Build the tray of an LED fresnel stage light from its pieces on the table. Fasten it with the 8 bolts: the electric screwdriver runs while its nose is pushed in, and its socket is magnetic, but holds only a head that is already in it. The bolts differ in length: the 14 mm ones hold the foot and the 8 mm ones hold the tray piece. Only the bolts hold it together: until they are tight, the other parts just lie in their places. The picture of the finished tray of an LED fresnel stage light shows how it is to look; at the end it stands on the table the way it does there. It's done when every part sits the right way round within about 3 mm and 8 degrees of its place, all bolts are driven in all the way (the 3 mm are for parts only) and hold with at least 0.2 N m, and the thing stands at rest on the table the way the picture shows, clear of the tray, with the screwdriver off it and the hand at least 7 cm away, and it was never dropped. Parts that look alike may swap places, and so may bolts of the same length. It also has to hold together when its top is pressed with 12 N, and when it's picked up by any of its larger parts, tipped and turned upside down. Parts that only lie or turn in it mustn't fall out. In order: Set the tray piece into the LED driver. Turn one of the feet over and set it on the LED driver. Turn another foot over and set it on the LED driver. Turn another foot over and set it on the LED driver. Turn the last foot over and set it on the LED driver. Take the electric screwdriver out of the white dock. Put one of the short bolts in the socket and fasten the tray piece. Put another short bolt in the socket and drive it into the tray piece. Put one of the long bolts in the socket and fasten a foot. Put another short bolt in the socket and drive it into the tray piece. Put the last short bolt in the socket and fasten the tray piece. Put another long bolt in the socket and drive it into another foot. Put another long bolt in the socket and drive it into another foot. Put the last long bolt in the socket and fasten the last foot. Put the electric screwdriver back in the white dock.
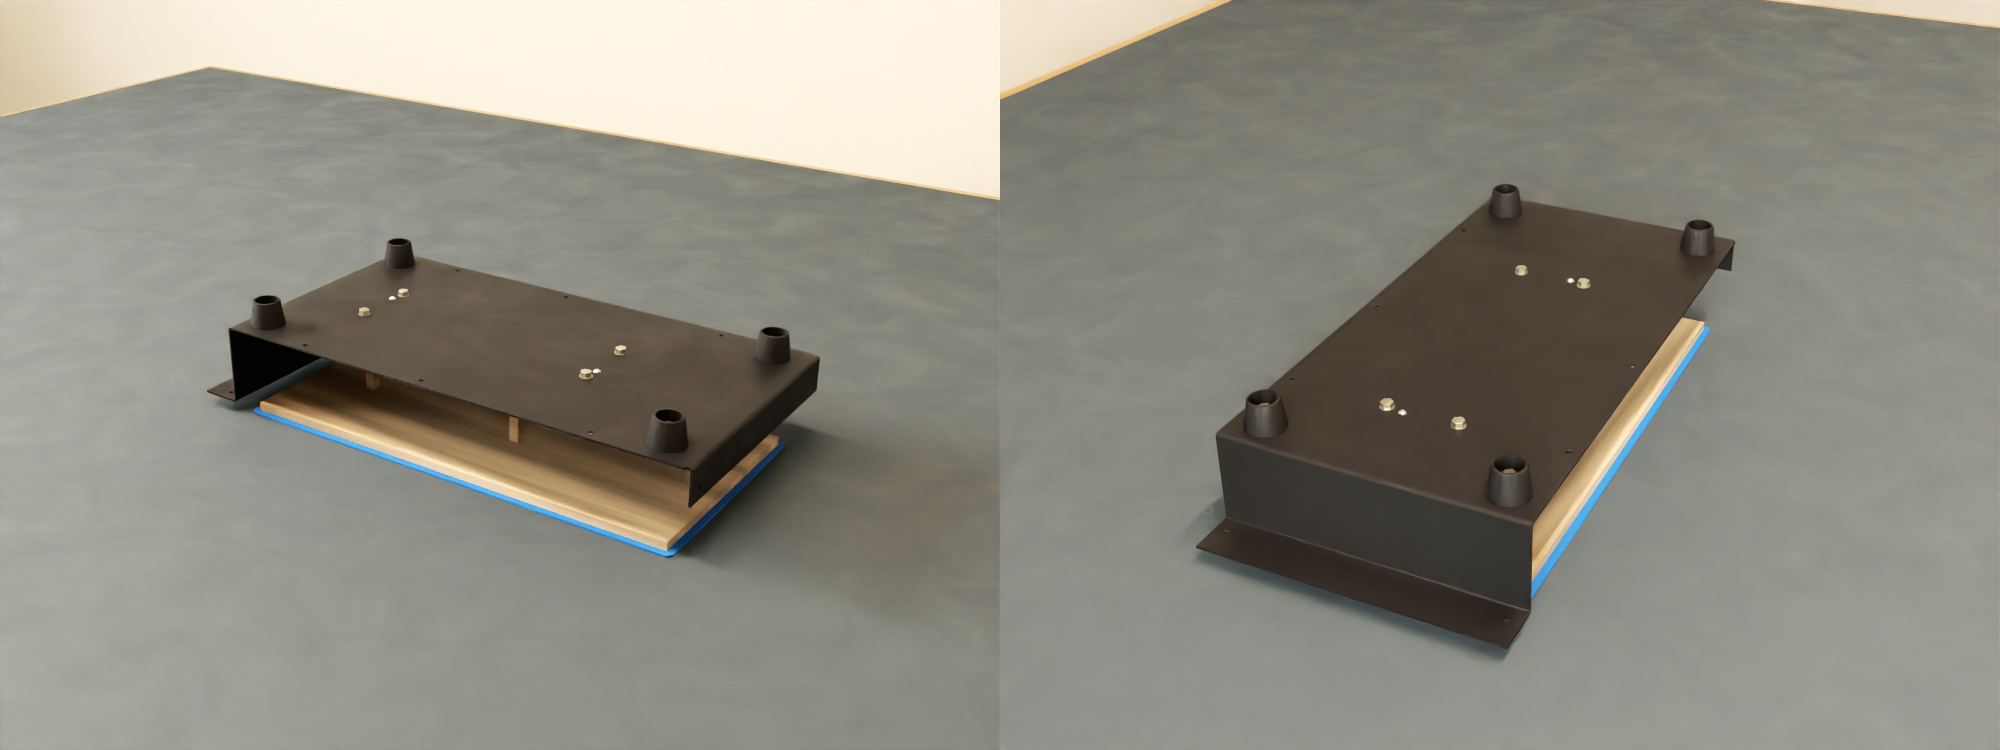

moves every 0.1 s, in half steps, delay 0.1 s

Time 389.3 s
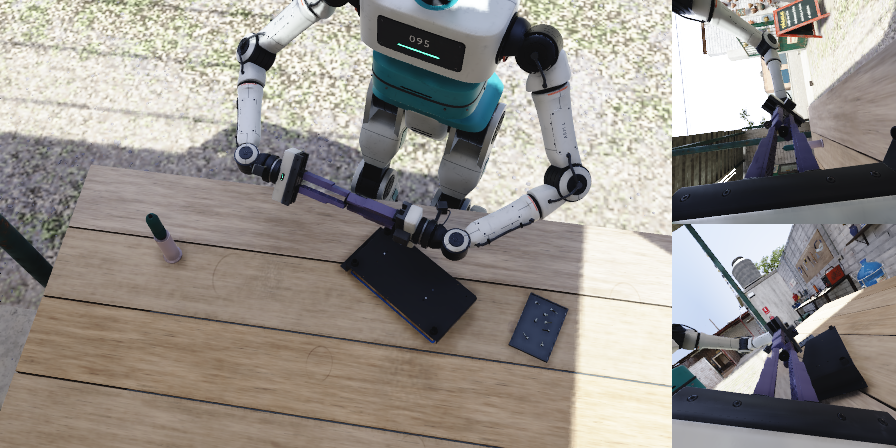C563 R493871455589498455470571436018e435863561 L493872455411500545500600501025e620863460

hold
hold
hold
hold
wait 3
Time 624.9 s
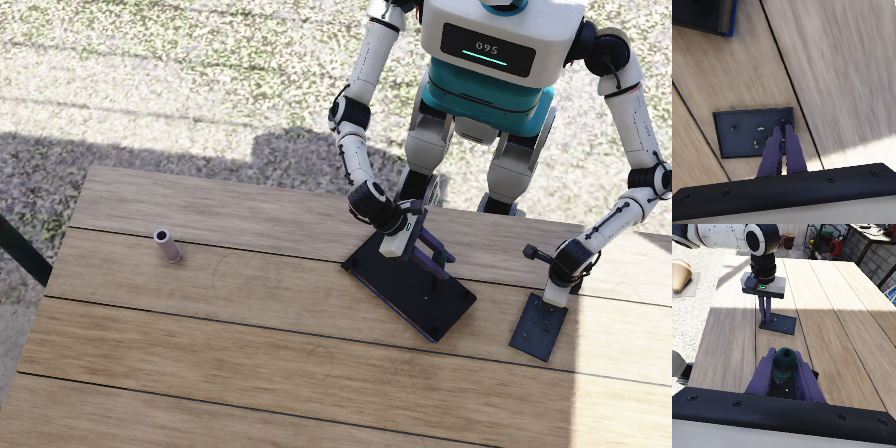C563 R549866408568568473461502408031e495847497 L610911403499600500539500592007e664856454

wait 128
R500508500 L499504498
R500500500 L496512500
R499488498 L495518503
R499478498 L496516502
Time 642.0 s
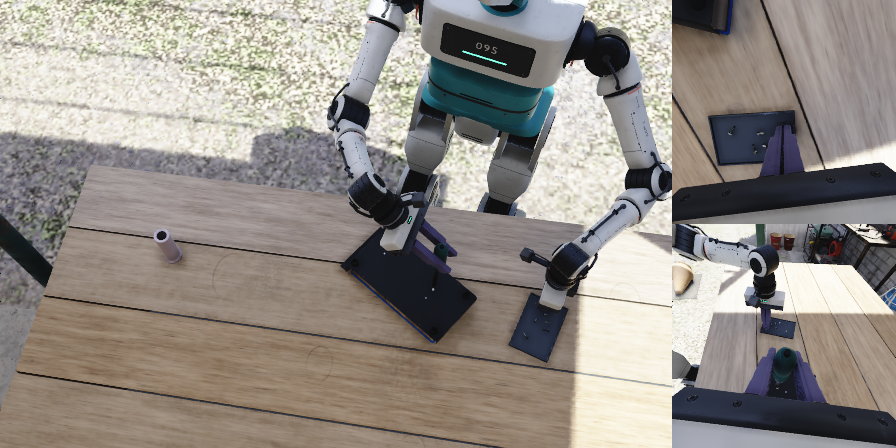C563 R549858408568569473461502408031e495844495 L610915403499600500539500592001e663857455

hold
hold
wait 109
R497496495501508502500 L496490500
R493490490505520506500 L491464500
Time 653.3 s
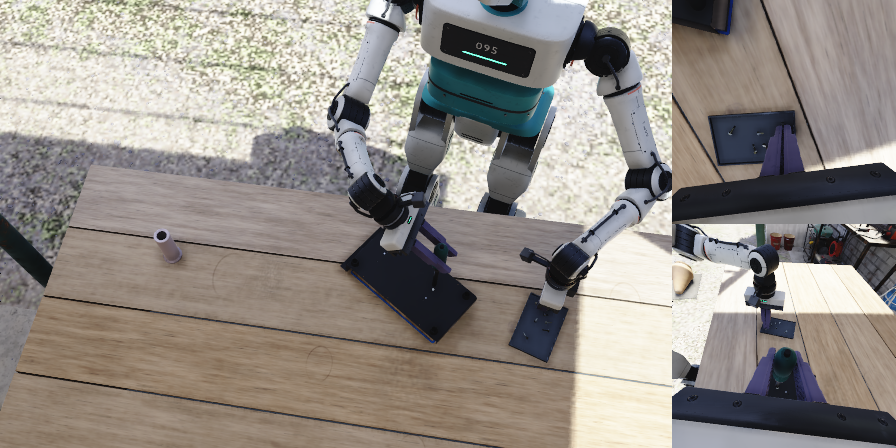C563 R549858408567569473460502408031e495844495 L610915403500600500539500592001e663857455

R487486488509532509500 L470442504496494511500
R480484488509540509500 L445438510491484527500
R476482488508544507500 L428444516489478537500
R474482488508546507500 L419446516491476540500
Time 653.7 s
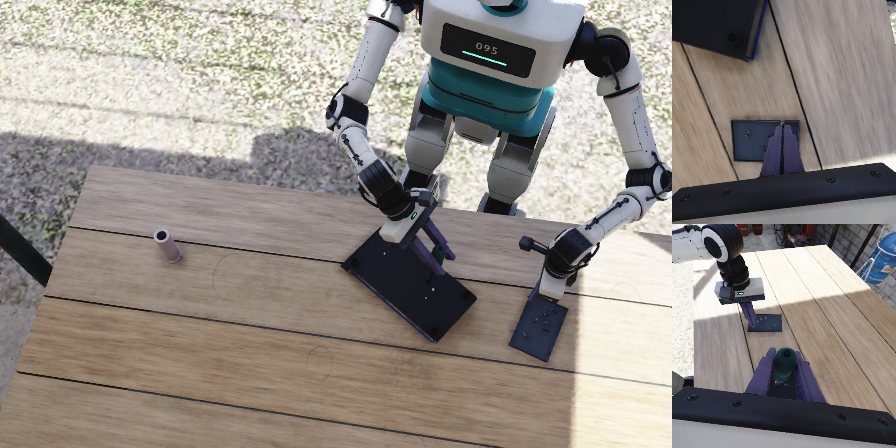C563 R545855405552575460435504424031e493843495 L599902404483598493528511595001e664858456

R470482490506548508500 L412448517492476542500
R465482493504550507500 L412450517494476541500e496526527
R463482498503550505500 L409456519495478543500
R463480503502550504500 L403464517496480545500
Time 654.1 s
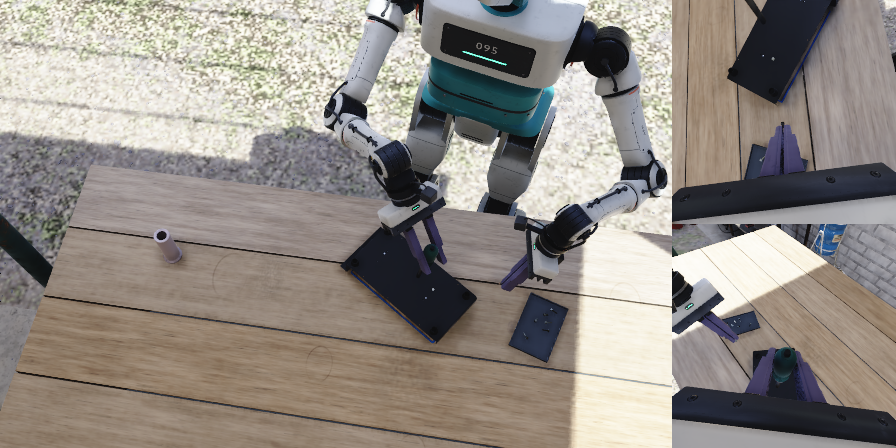C563 R538851403530579447411503454031e493842495 L580891408456588483505521598001e662864462

R462478505499550503500 L397476518498480546500
R460478509496550502500 L394482517499480547500
R460478514494550501500 L393488518499480547500
R462478517491548500500 L394494517501482547500
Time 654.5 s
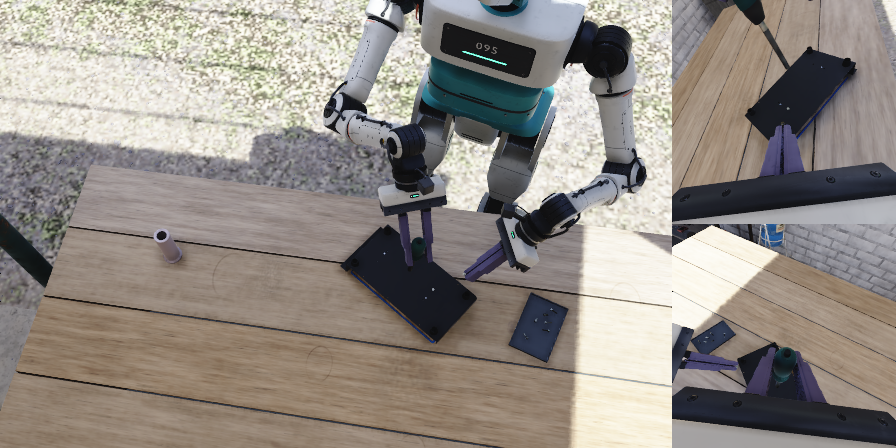C563 R529847404507578437401501490031e493842495 L557888412432568474483520597001e654875473

R463480521489548501500 L394502517504484547500e452542569
R464486522487546502500 L394510517504486547500
R470490524487540500500 L402514518504488543500
R473496522488534499500 L408516517504492538500
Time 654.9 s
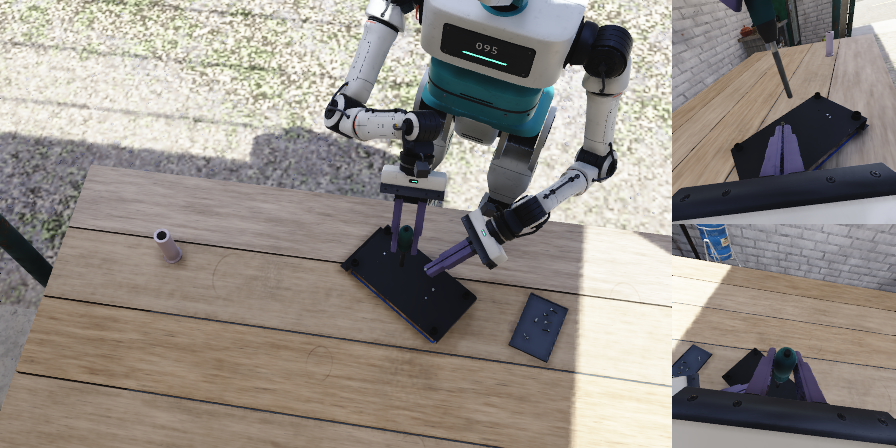C563 R521843409484571432403501524031e493845496 L534889416416543468468508594001e642883487

R479508517493526499500 L424516514503494532500
R486520512497514499500 L443514511504496525500
R493518508 L466508508503498514500
R495508503 L487504505
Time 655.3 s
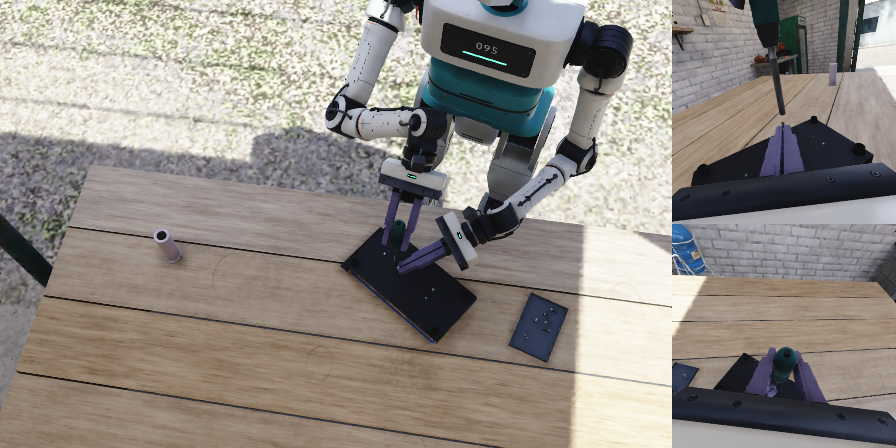C563 R517847412476569432407503536031e493848498 L521892418410527466464499593001e635885493

hold
L500500500500500500500
hold
R501498502498500501500 L500500500
hold
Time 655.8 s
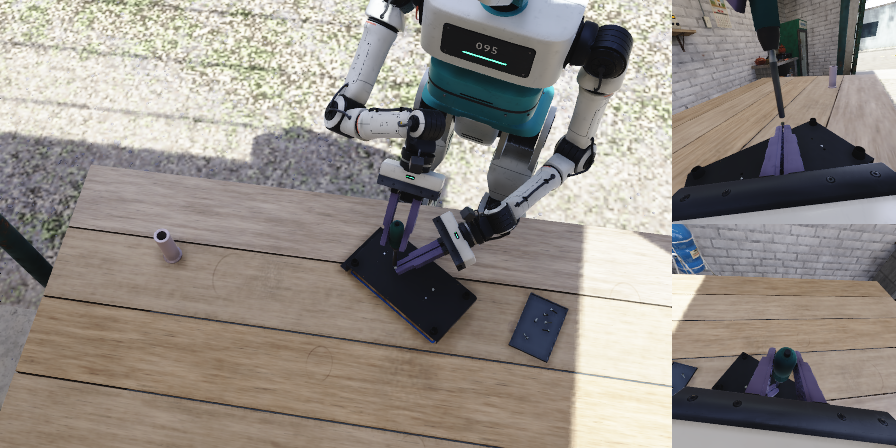C563 R517847412476569432407503535031e493848498 L521892418410527466464499593001e635885493

hold
hold
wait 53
R500500500
R502504499
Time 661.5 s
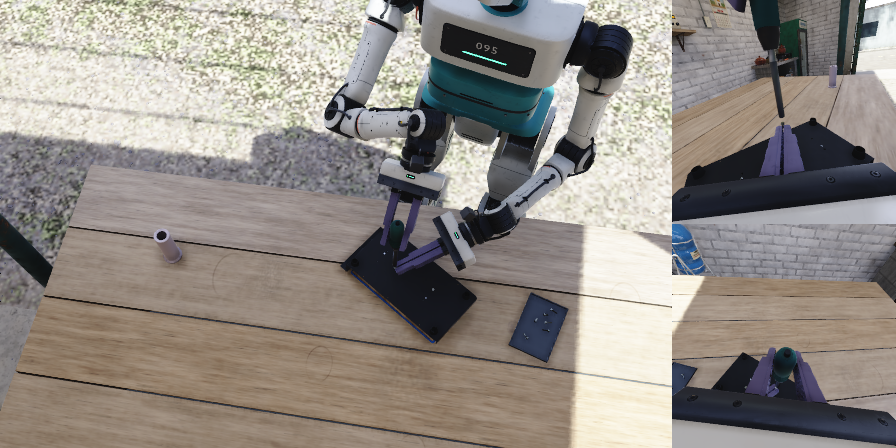C563 R517847412476569431407503535031e493848499 L521892418410527466464499593001e635885493

R504506500
R504508500
R502508499
R500506500
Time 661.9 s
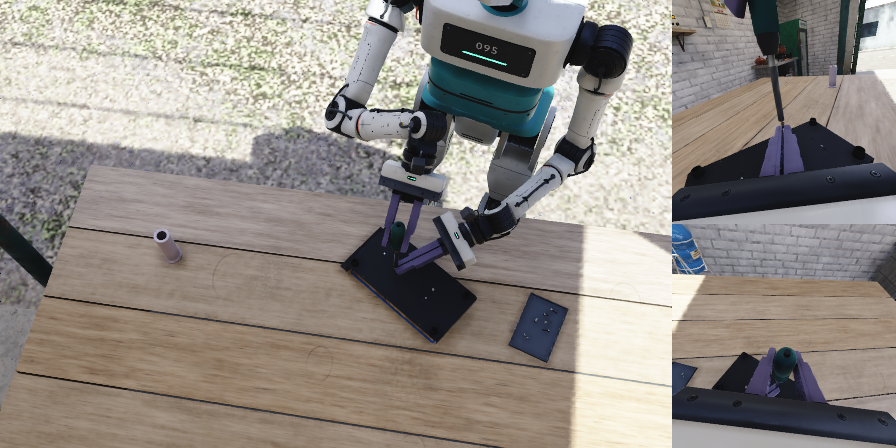C563 R518849412476569431407503535031e493849499 L521892418410527466464499593001e635885493

R498504501
hold
hold
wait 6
R504500500500490500500
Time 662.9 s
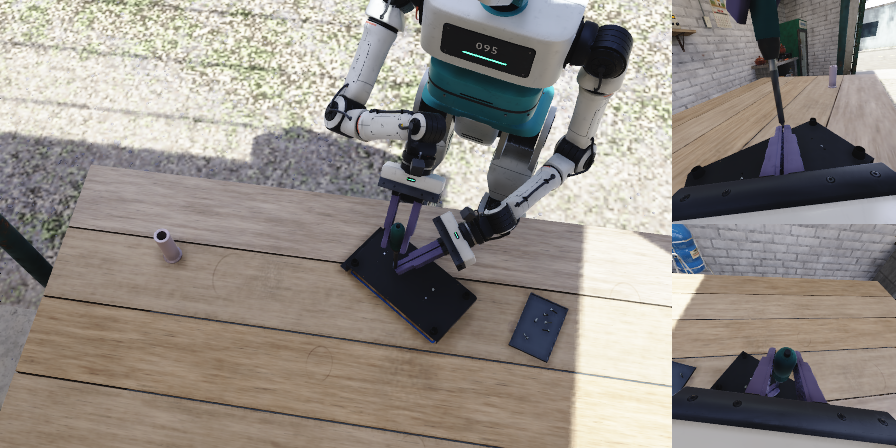C563 R517849412476569431407503535031e493850500 L521892418410527466464499593001e635885493

R506502499500474500500
R506504499500464500500
R506504499500464500500
R508504498500464500500
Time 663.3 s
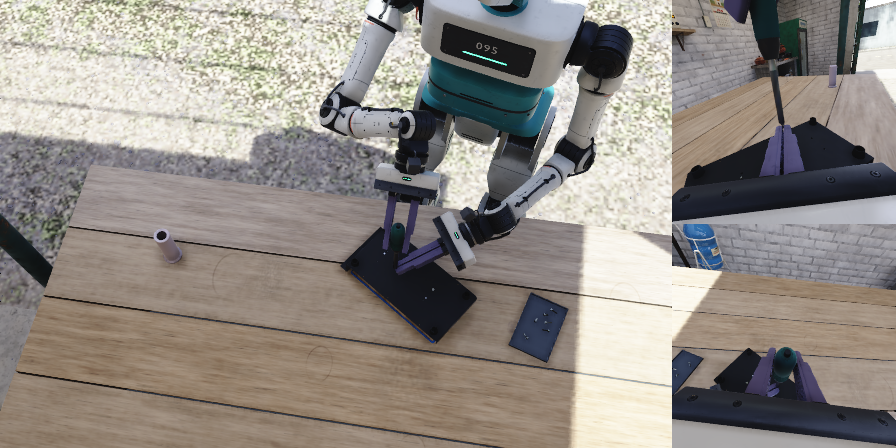C563 R519850412487568428402503520031e489851503 L521892418410527466464499593001e635885493

R508502498501464502500
R507500501501464502500
R507502501500464500500
R507502501500464500500
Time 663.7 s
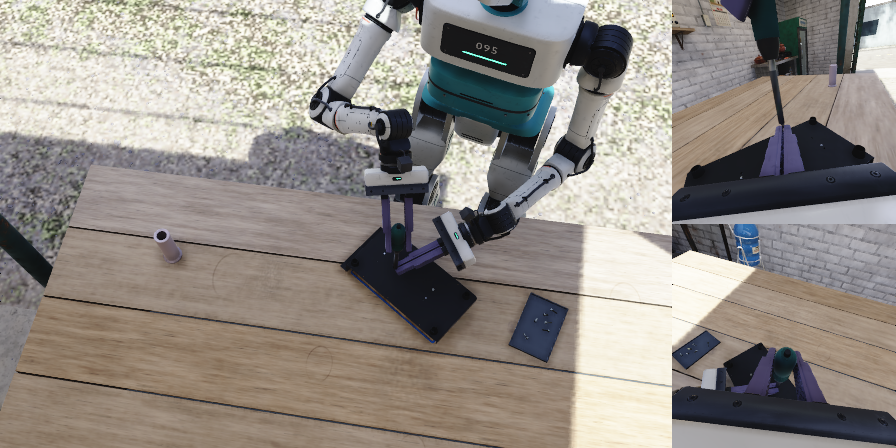C563 R521850411507568427400502492031e483851508 L521892418410527466464499593001e634885493

R507502501500464500500
R506500504500464500500
R506500504500464500500
R506502504501464502500
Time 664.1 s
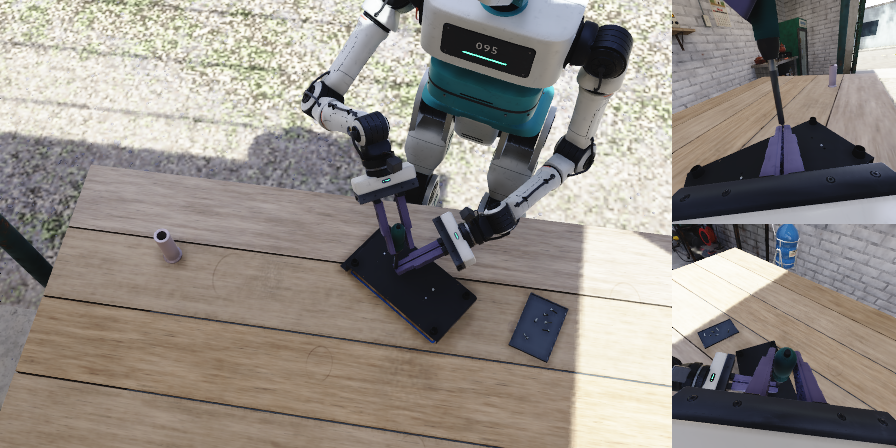C563 R523850412530568433408503462031e478850511 L521892418410527466464499593001e634885493

R506500504501464502500
R506500504498464501500
R506500504498464501500
R507498505500464500500
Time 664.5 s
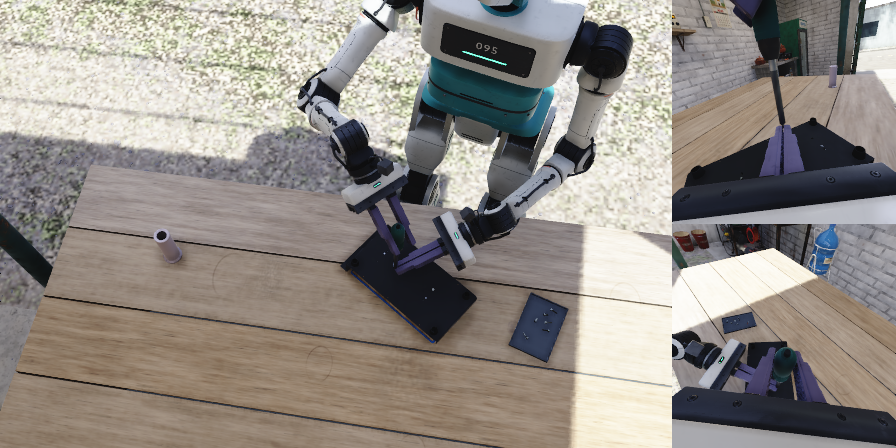C563 R524850413545569443420502441031e477848511 L521892418410526465464499593001e634885493

R505498506500464500500
R504500504500474500500
hold
hold
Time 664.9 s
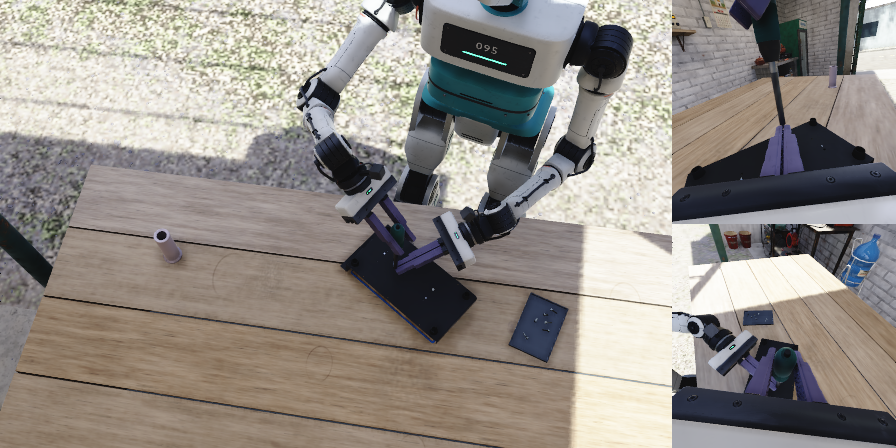C563 R525850414558568455437503423031e477844508 L521892418410527466464499593001e634885493

R500498500
Re506506499
hold
hold
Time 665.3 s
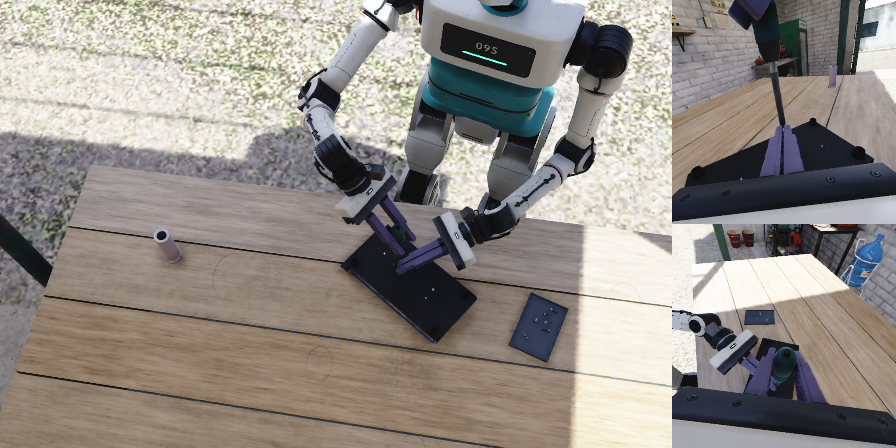C563 R526850414558569456437502422031e478845507 L521892418410527466464499593001e635885493

hold
hold
hold
hold
hold
hold
hold
hold
hold
hold
hold
R500498500498500501500
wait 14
L500500500500500500514
L500500500500500500510
hold
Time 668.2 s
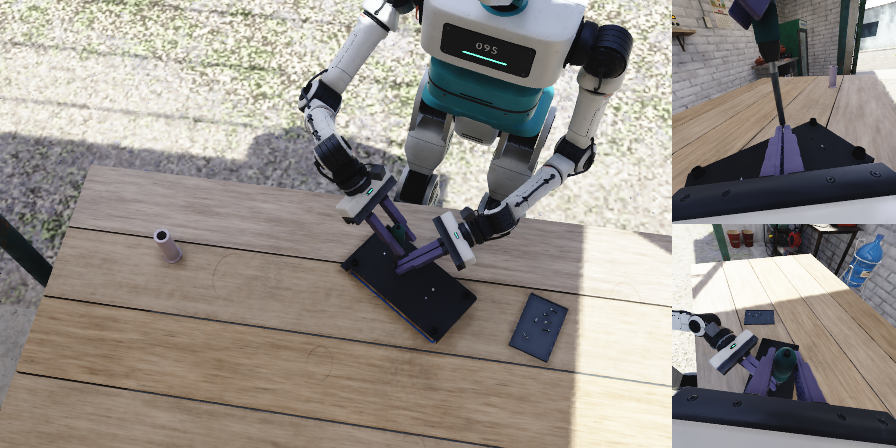C563 R526850414557569455437502422031e478845507 L521892418410526465464499593003e634885493

hold
R499498503 L503498501
R495494507500504500500 L524494508e526500503
R490490512500508500500 L549488513499500498500
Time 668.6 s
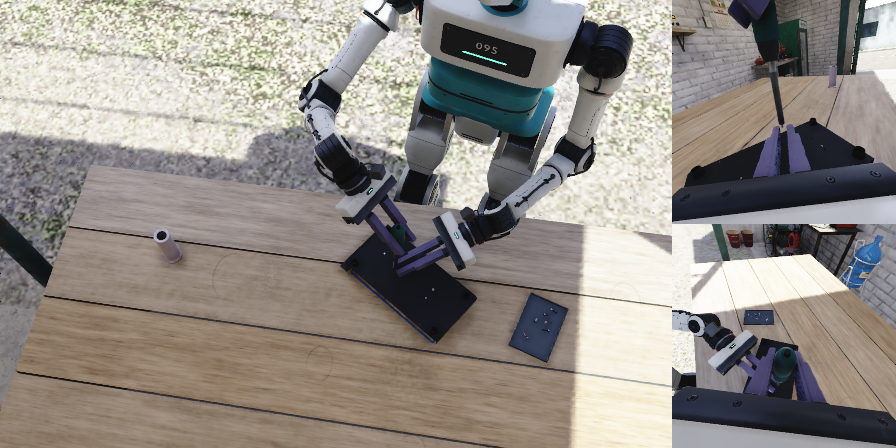C563 R526850414557568455437502422031e478845507 L521892418410527466464499593011e635885493

R483494515502514499500 L576492509495504487500
R479500520502518499500 L594500500492508471500
R473512522500522500500 L602512485489512456500
R470518524500524500500 L603518473487514448503
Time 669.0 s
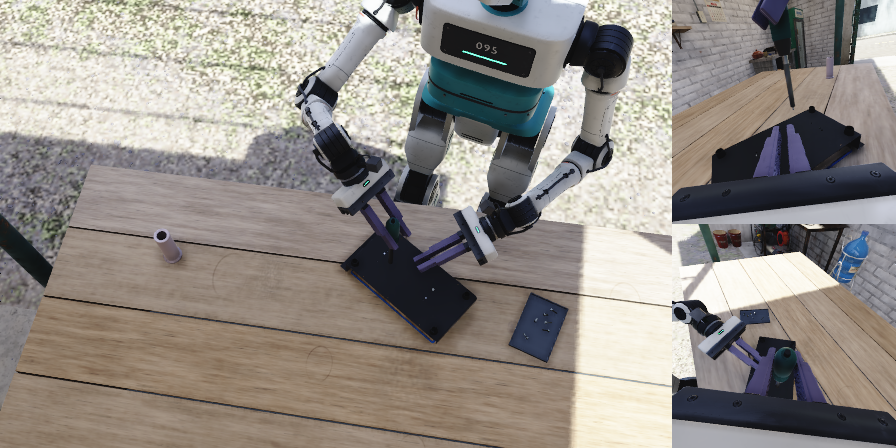C563 R521849418552569449428502431031e474848514 L539891420414539467468508594011e651882491

R471524523500522500500 L605520468488518445500e565458420
R477530521500516500500 L607520468489520447500
R484530513500512500500 L609520468492524448500
R488528508502508499500 L609518468494526447495
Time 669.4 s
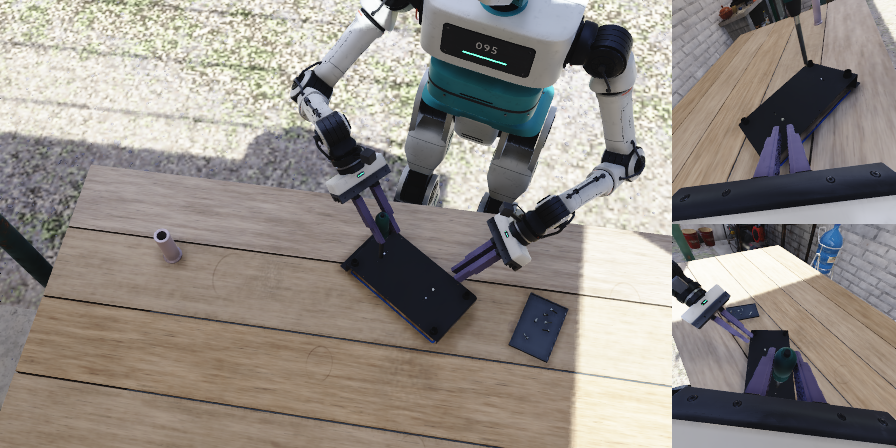C563 R516854422544568442419502441031e472852521 L559894414428564472485524596014e661875479

R492526506502504499500 L609520468496528448500
R497522504500502500500 L608520470499528449500
R501512502 L611520471502530450505
L613516470503532452500
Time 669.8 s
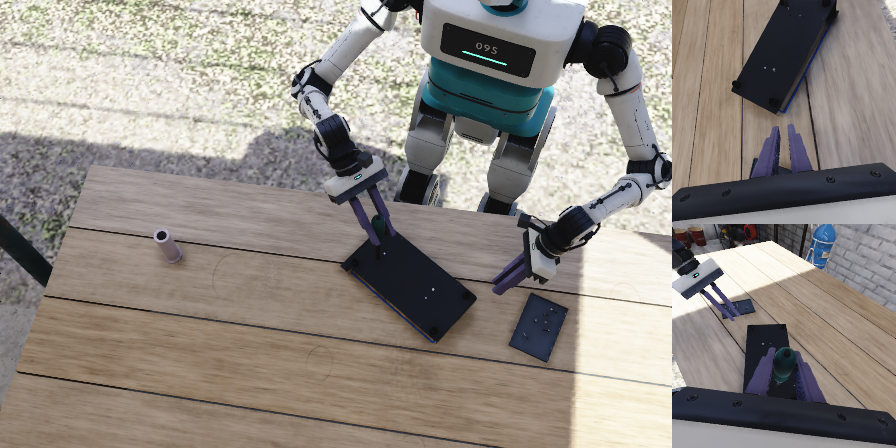C563 R514860423541568440417502445031e472856526 L586898406456588484519527595009e670861462

L613514470505532453500
L609514472508532453500
L597524476511530459500
L582534481509526464500
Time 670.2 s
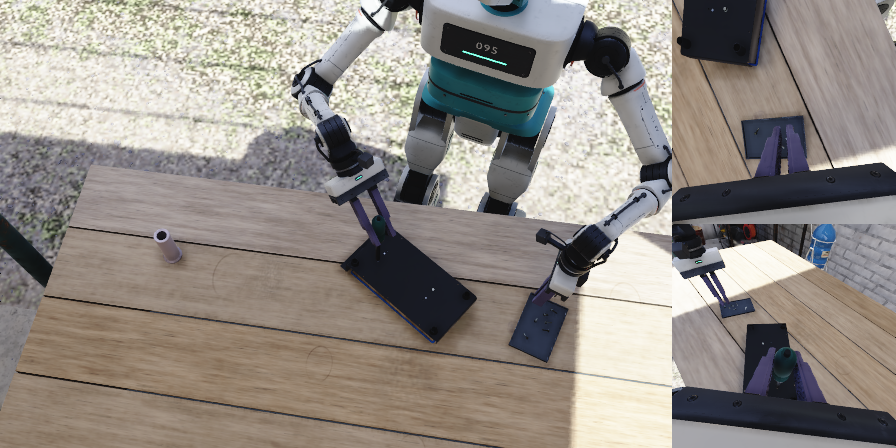C563 R514861423541569440417502445031e472856525 L609902400487599496548510587009e670852454

L550542488506516477500
L519542493
L503528496499502498500
hold
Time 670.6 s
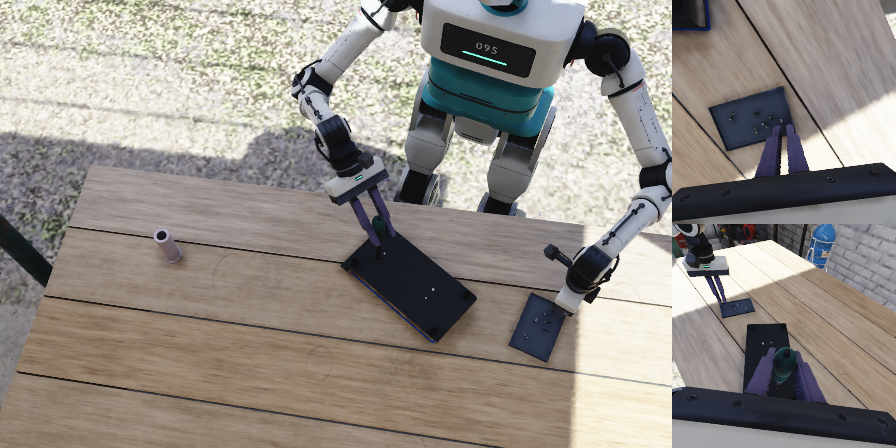C563 R514861423541569440417502445031e472856525 L619911398500600501557499582009e669852453

hold
hold
hold
hold
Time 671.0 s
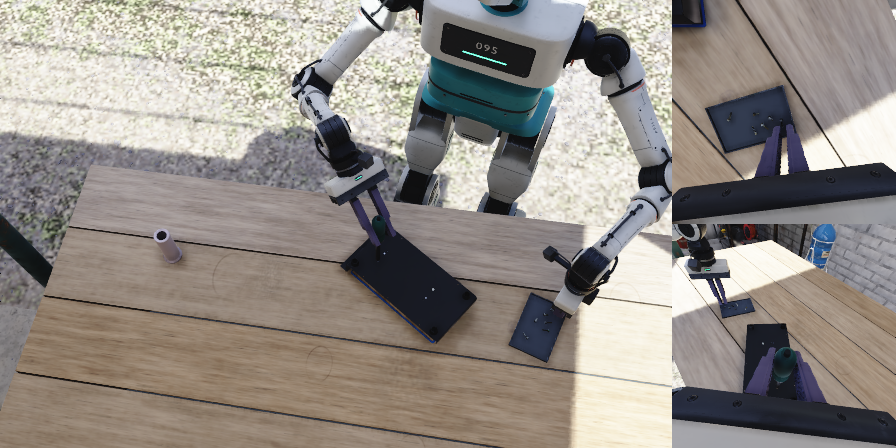C563 R514861423541569440417502445031e472856525 L618911397500600500558500582009e669852453

hold
hold
hold
hold
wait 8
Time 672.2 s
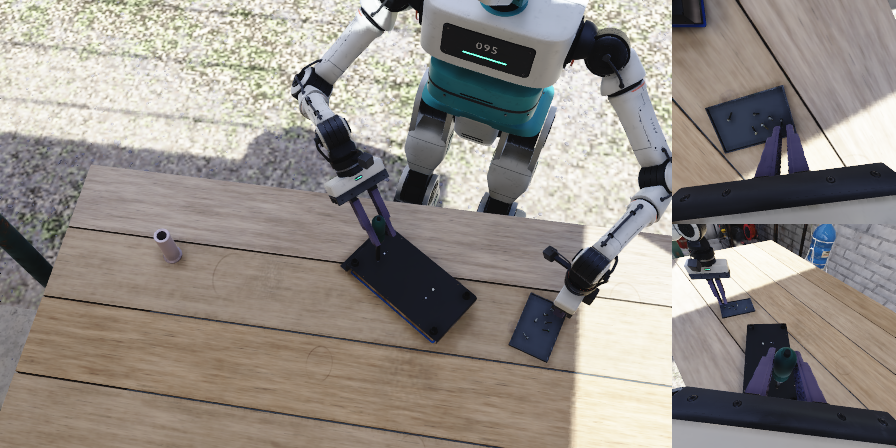C563 R514861423541569440417502445031e472856525 L618911398500600500558500582009e669852453

hold
hold
hold
hold
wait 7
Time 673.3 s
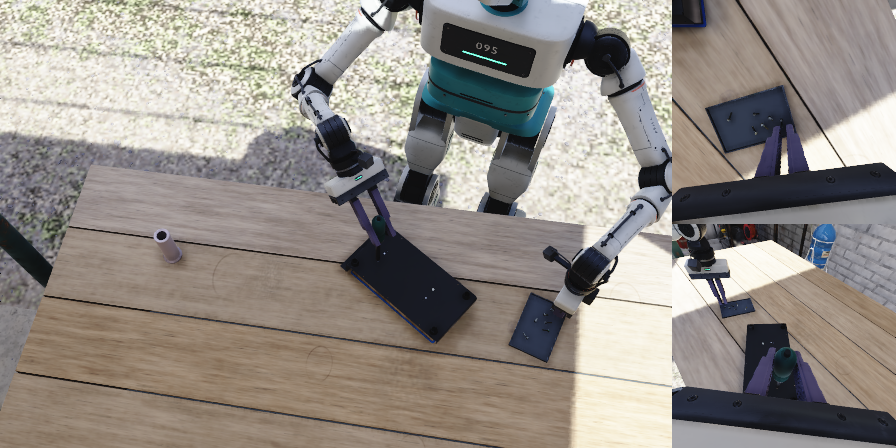C563 R514861423541569440417502445031e472856525 L618911398500600500558500582009e669852453

hold
hold
hold
hold
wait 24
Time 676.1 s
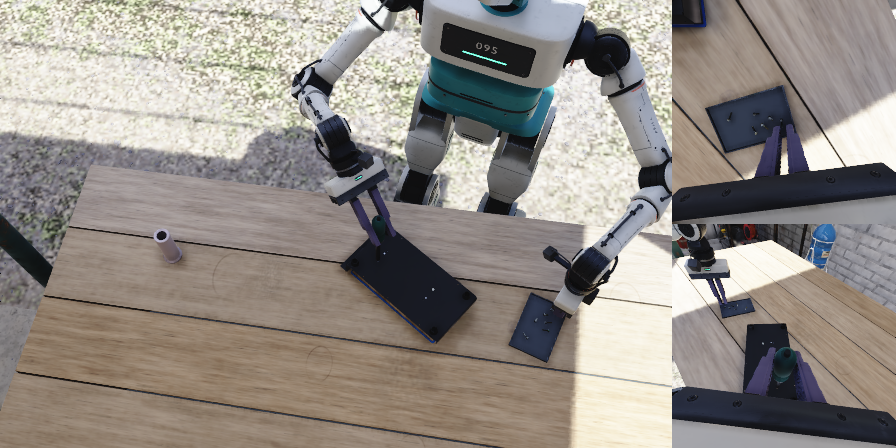C563 R514861423541569440417502445031e472856525 L618911398500600500558500582009e669852453

hold
hold
hold
hold
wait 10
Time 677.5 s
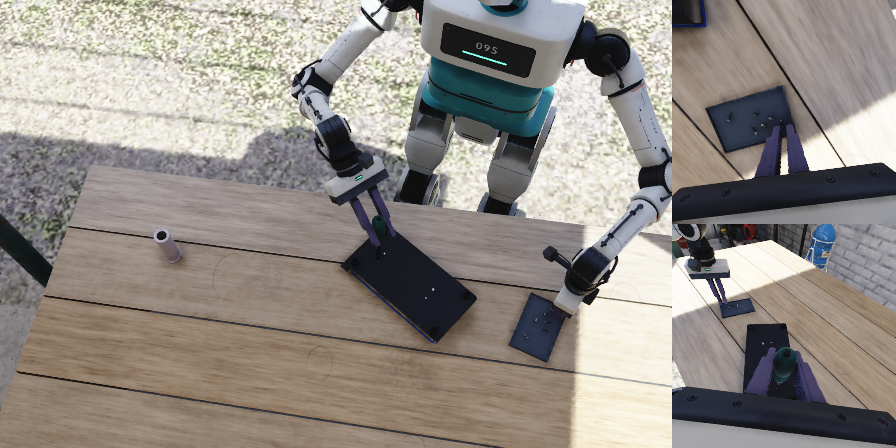C563 R514861423541569440417502445031e472856525 L618911398500600500558500582009e669852453

hold
hold
hold
hold
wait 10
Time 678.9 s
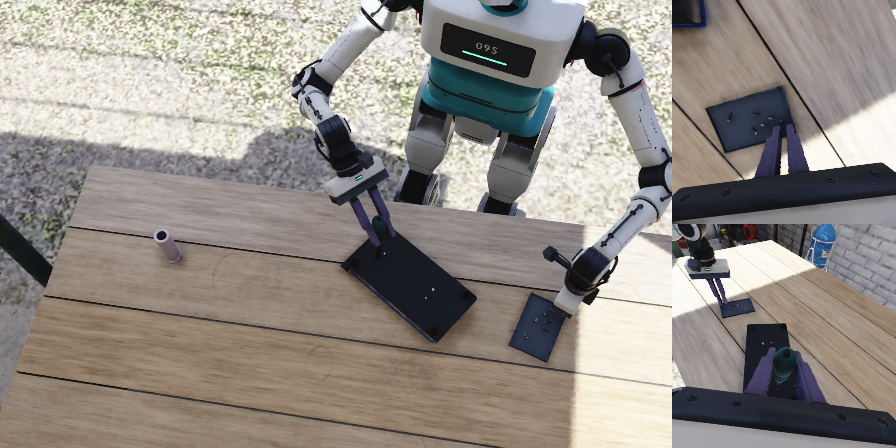C563 R514861423541569440417502445031e472856525 L618911398500600500558500582009e669852453

hold
hold
hold
hold
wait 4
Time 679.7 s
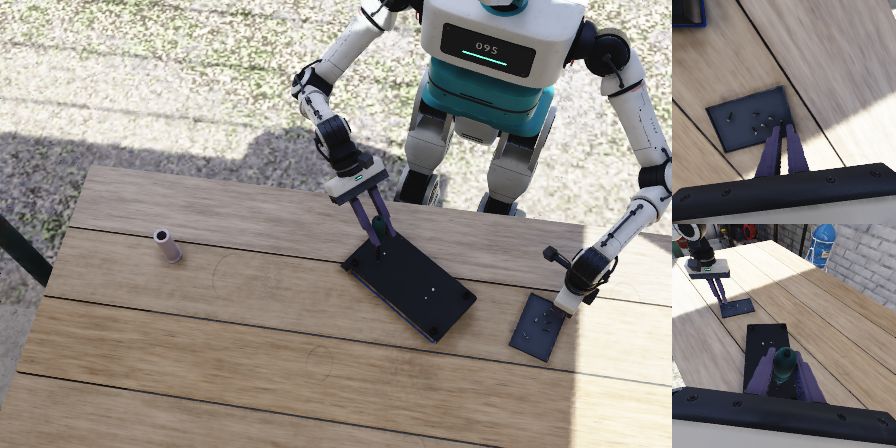C563 R514861423541569440417502445031e472856525 L618911398500600500558500582009e669852453

hold
hold
R498500501
R498502501
R498506501
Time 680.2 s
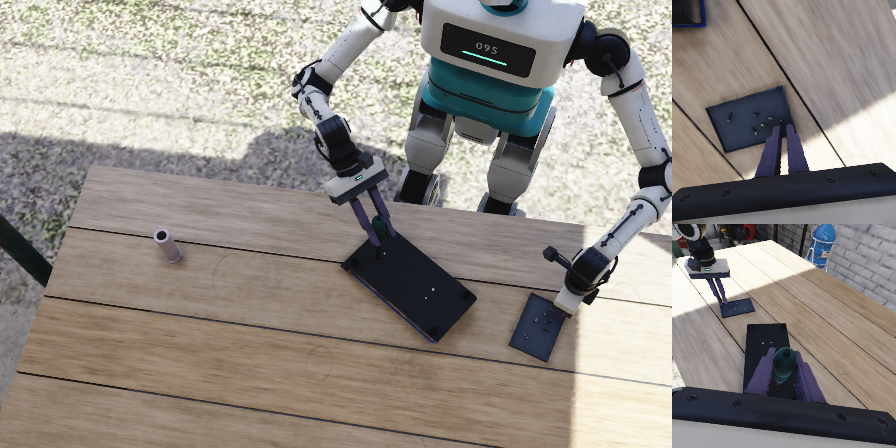C563 R514861423541569440417502445031e472856526 L618911398500600500558500582009e669852453

R500506500
R500506500
R499504503
R499504503
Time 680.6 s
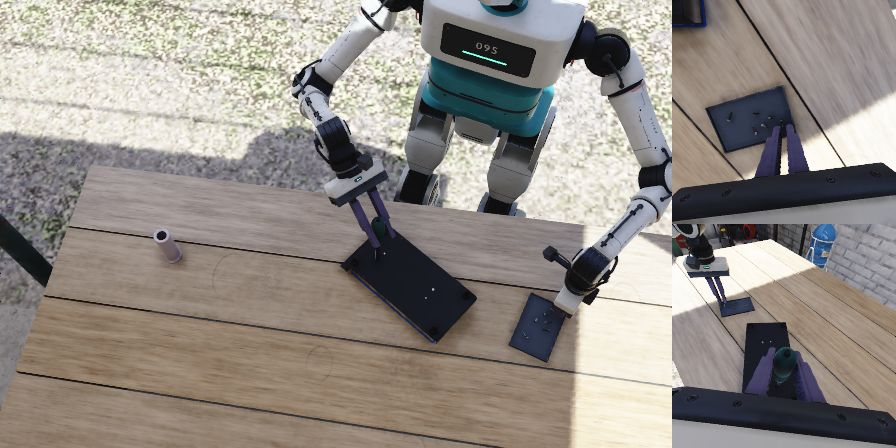C563 R514863423541569440417502445031e472856526 L618911397500600500558500582009e669852453

R498504501
hold
R500502500
R502504499
